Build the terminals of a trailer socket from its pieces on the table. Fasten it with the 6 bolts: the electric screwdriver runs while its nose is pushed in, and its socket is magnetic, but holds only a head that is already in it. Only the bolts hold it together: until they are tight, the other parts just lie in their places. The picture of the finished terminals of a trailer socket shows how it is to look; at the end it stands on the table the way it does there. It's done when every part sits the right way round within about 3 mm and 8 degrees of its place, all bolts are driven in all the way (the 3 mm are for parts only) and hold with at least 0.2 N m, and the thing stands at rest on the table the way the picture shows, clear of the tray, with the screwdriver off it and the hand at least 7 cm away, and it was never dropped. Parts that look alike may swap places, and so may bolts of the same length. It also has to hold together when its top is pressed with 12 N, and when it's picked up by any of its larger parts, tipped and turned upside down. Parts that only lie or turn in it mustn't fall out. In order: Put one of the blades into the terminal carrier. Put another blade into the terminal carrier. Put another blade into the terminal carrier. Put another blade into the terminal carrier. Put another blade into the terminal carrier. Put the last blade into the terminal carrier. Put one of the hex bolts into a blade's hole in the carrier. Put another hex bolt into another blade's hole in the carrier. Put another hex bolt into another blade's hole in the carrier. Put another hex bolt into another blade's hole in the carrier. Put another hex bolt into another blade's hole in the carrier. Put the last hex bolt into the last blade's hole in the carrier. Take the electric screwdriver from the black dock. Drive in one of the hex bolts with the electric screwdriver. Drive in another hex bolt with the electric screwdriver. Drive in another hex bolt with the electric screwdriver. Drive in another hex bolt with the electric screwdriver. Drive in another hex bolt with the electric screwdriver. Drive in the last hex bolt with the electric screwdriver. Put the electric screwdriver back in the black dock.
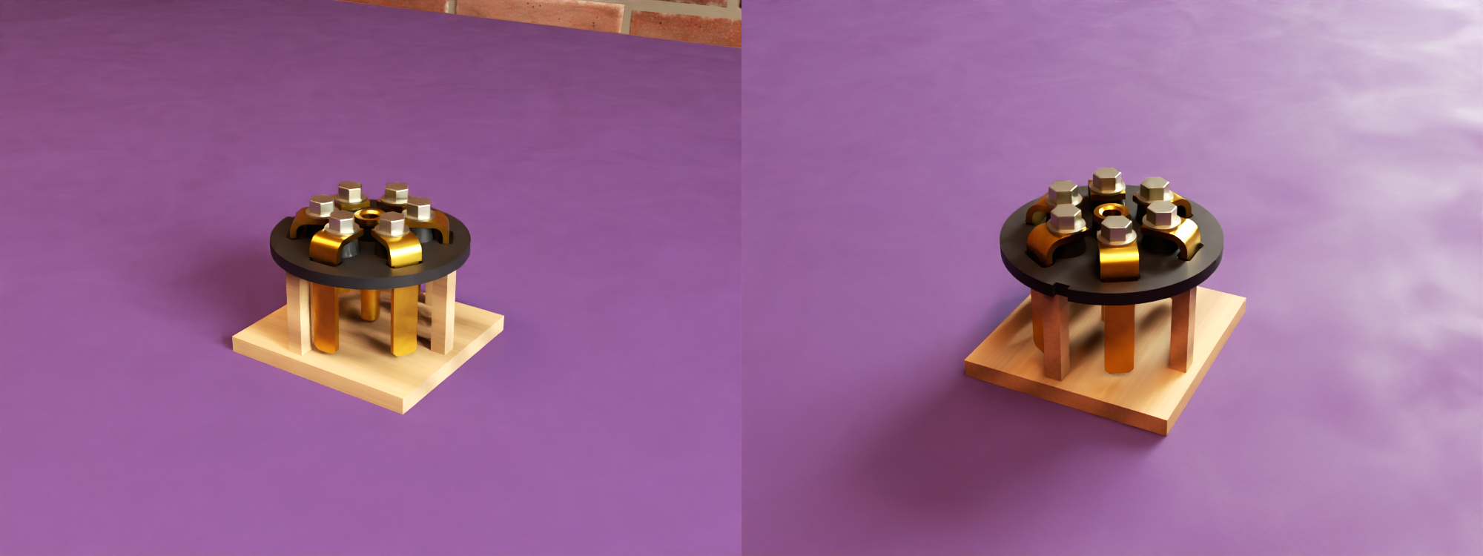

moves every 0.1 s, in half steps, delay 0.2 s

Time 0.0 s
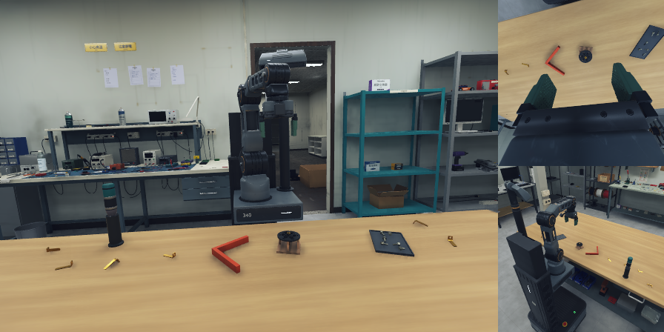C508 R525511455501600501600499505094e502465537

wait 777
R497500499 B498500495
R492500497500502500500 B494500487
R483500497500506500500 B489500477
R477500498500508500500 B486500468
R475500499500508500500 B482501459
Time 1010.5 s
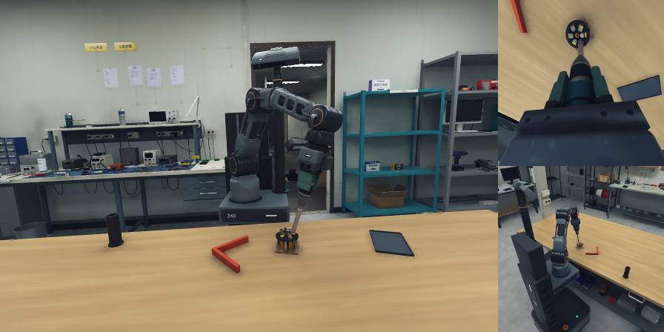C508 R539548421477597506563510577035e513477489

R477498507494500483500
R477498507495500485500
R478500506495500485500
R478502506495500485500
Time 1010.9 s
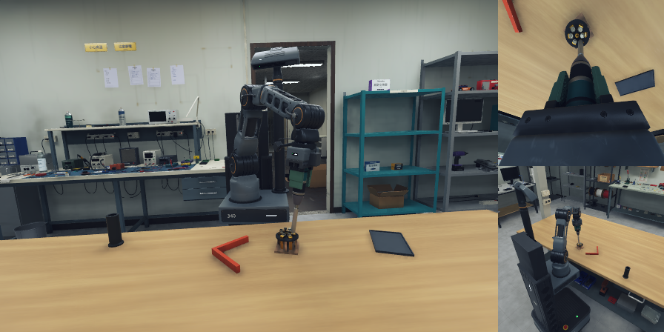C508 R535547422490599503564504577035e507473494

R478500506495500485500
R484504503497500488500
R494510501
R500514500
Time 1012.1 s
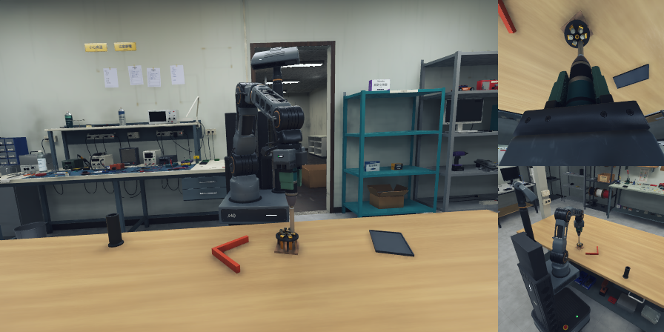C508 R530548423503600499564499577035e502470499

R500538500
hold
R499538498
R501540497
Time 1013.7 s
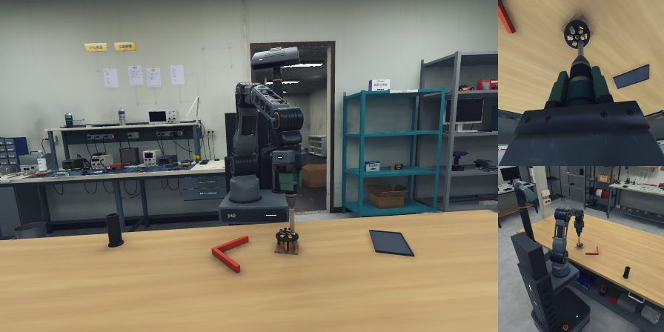C508 R529548424503600498564499577035e502470500

hold
hold
hold
hold
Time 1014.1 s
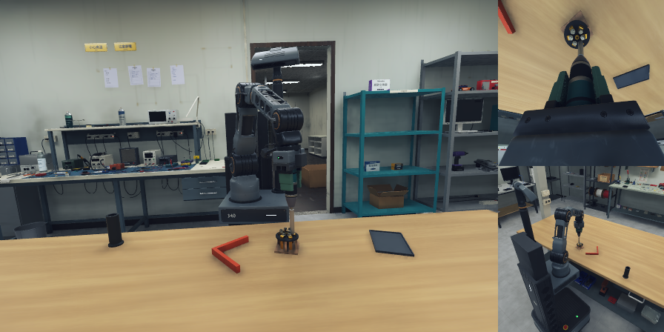C508 R529549424503600498564499577035e502470500

hold
hold
hold
hold
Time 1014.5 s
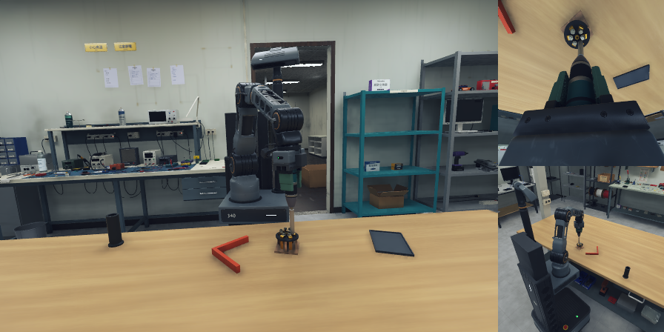C508 R530549424503600498564499577035e502470500

hold
hold
hold
hold
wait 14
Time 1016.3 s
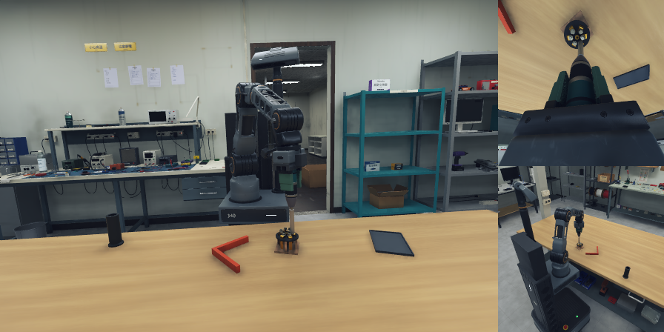C508 R530549424503600498564499577035e502470500

hold
hold
hold
hold
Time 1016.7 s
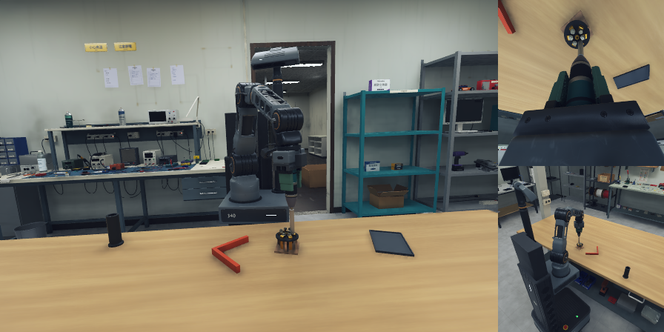C508 R530549424503600498564499577035e502470500

hold
hold
hold
hold
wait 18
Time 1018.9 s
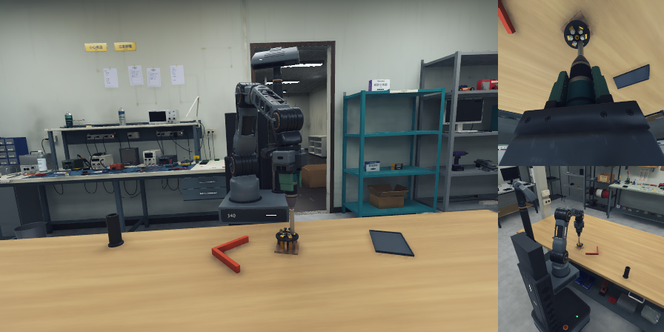C508 R529549424503600498564499577035e502470500

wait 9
R497540499502500499500
R495544498503500496500
R489546496505500493500
R484546494506500488500
R479548493508500485500
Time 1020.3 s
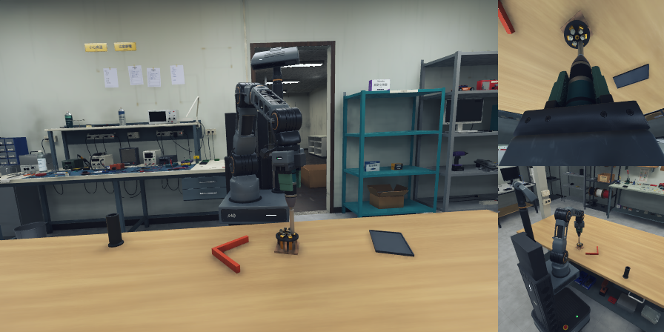C508 R529549424505600499564498577035e502470499

R473550491508500480500
R470552488511500477500
R470554488513500476500
R469556486512500474500
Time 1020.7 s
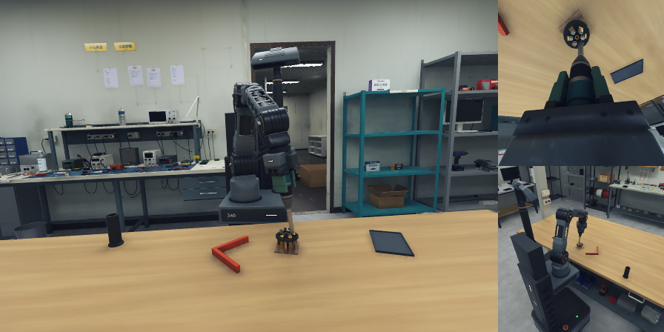C508 R525549422517598503563487577035e499471498

R472556487511500477500
R477554489509500482500
R484546490508502489500
R492532493505502496500
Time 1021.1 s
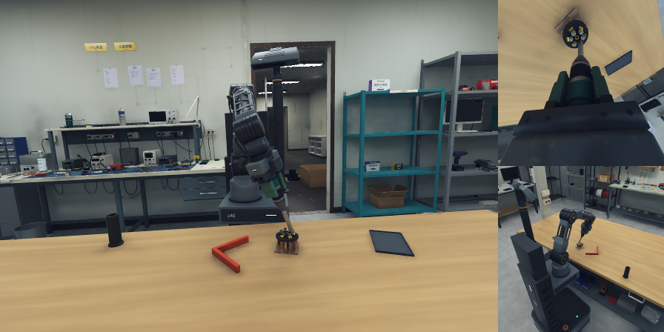C508 R517551419538592510557468575035e494473492

R496520495501500502500
R502508499
R504498500
R503492501497502508500
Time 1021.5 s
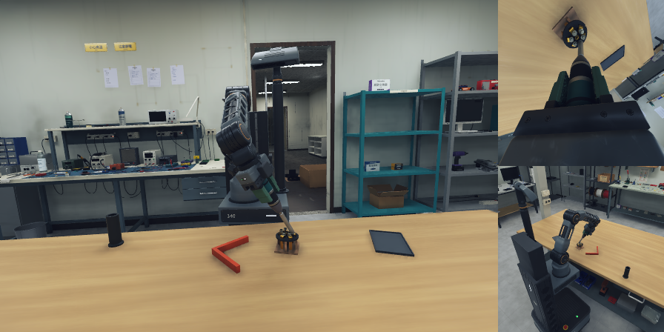C508 R514552418548586515553458573035e492475488

R505488502497500508500
R507482501497500508500
R508476503496500511500
R512476507494500516500
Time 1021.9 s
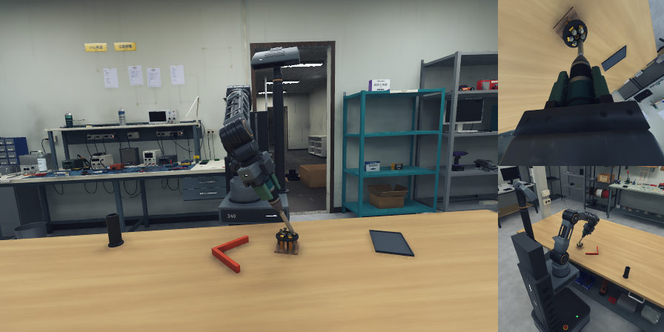C508 R515551418544589513555461574035e493474490

R521478512493500521500
R526480517491500527500
R528482517490500529500
R530486517490500529500
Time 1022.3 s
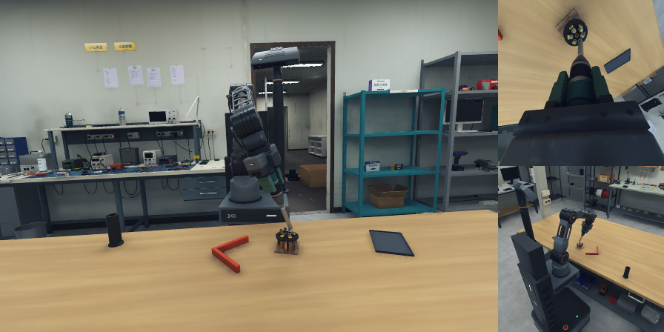C508 R518546420533594509560471575035e495471495

R528492517491500527500
R522496514493500521500
R516496510496500515500
R512498506498500510500
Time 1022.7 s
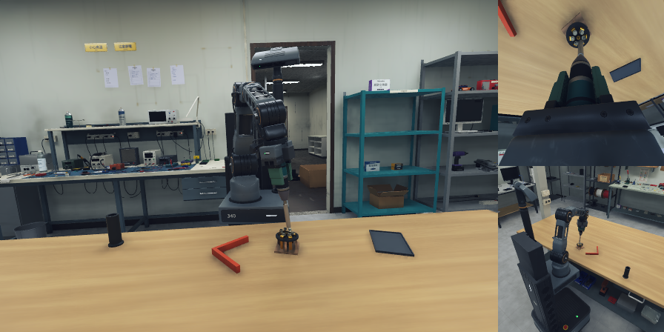C508 R524543423512599502564491577035e499469502

R505498502498500505500
R503498501499500503500
hold
R500500500
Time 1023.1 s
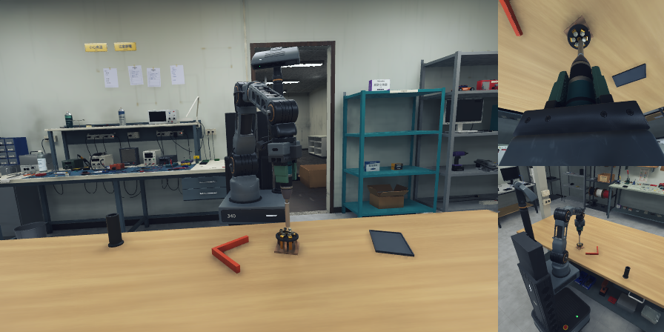C508 R526543425503600499564499577035e500469503

hold
hold
hold
hold
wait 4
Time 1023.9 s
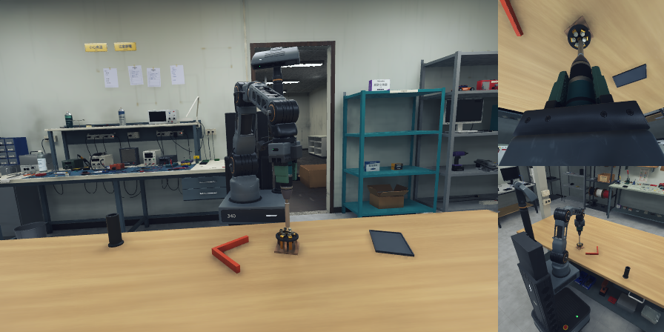C508 R526543425503600499564499577035e500469503

hold
hold
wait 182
R498498501500496500500
R498498501500494500500
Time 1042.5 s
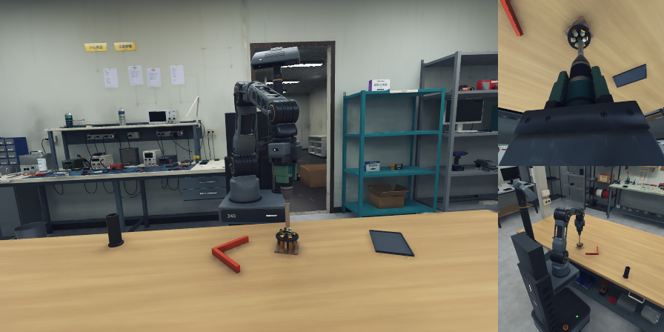C508 R526543425503600499564499577035e500469503

R497496499501490497500
R497496499503484496500
R496498497505480496500
R496498497504476494500
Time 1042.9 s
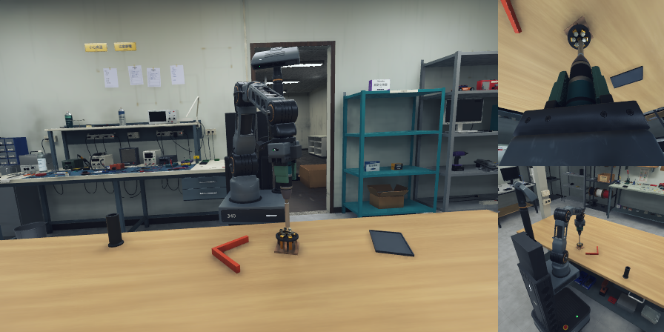C508 R526543425504600500559498580035e500469503

R496498497504474494500
R495498498504474494500
R496498495504476494500
R496500495504476494500
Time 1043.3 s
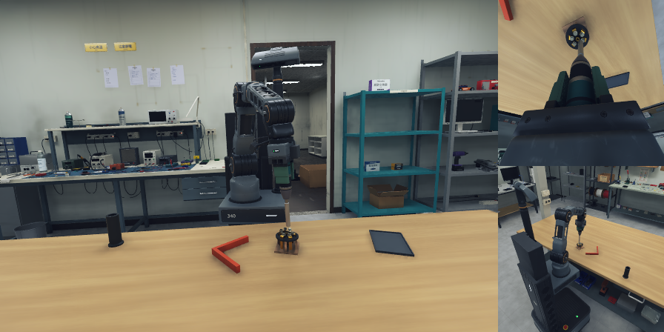C508 R525543424508600504544493590035e500469501

R496502495504474494500
R497502495504474494500
R498500496502476495500
R498502496503480496500
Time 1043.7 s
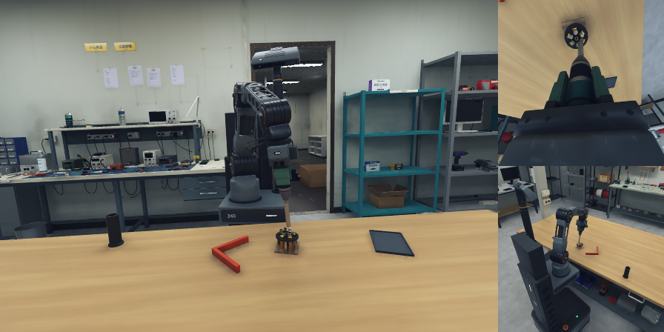C508 R525543423512599509525489596035e499470499

R498500496503484496500
R498500496503488496500
R499500498501492497500
R499502498502494499500
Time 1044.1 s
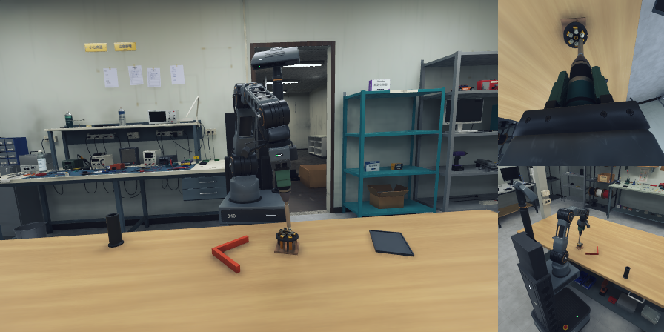C508 R524544422513598512511486598035e500471496

R500502500
R500502500500500500500
hold
hold
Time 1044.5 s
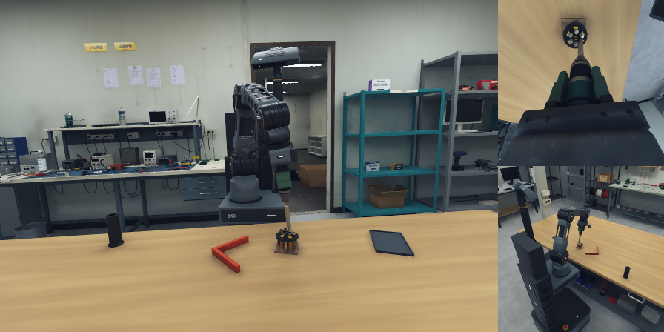C508 R524545422513598514507485599035e500472495

hold
hold
hold
hold
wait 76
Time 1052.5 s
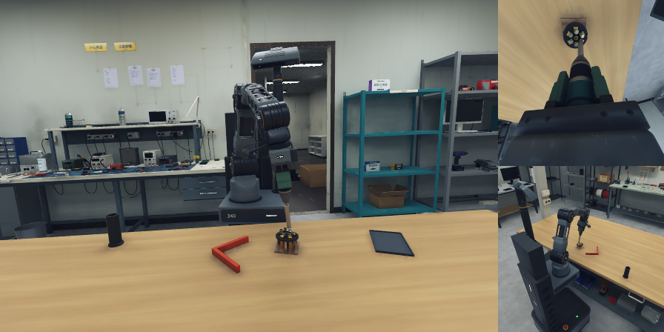C508 R524545422513598514508485599035e500472495

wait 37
R498500501
R499500503500502500500
R501500502
hold
hold
hold
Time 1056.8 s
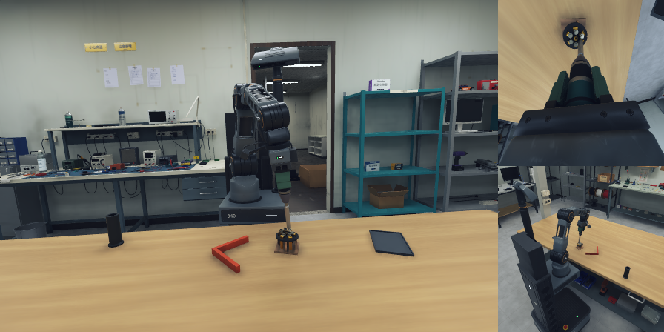C508 R524545422514598513509485599035e500472495

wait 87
R500500500
hold
R500502500
hold
R500502500
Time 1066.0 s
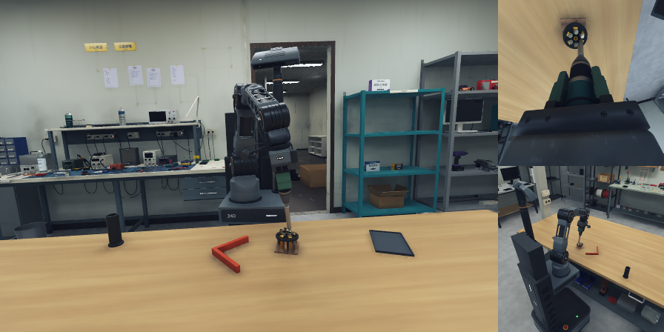C508 R524546422514598513508485599035e500472495

hold
R500500500
R500500500
R501500502
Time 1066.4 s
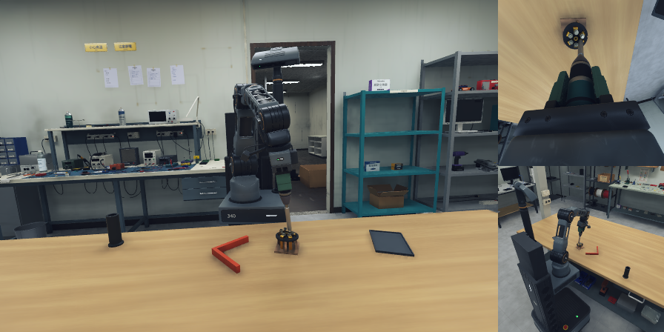C508 R525547422514598513508485599035e500472495

R501500502
hold
hold
hold
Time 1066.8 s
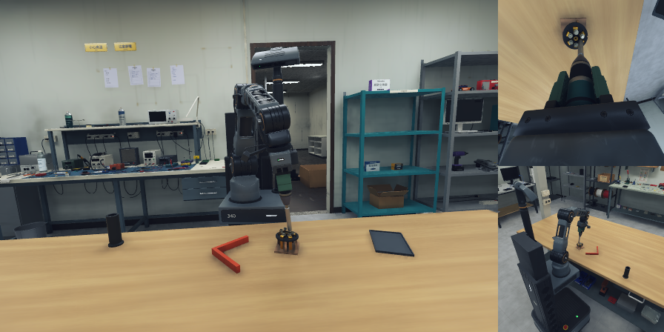C508 R525547422514598513508486599035e500472495

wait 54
R502498504497500504500
R504498509494500505500
R509498514491500509500
R511498514489500510500
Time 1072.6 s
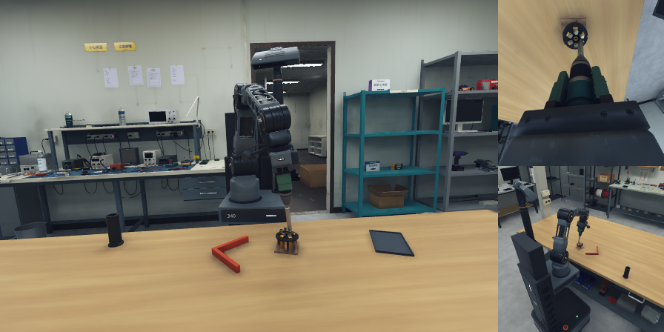C508 R525547423513599512509487599035e500472495

R512500516489500510500
R512500516489500510500
R508504512491500509500
R503508505
